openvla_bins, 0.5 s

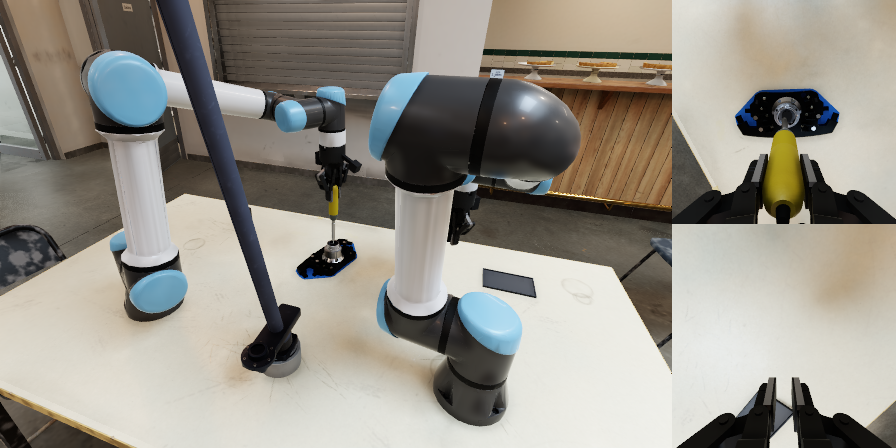R 333 32 1014, -1 88 48, -31 -46 83, 14. L -8 -96 1076, 2 88 48, -63 38 -67, 29. Camera 682, 1 -88 -48

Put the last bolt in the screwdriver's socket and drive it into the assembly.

128 128 128 128 128 128 42 128 128 129 128 128 128 59
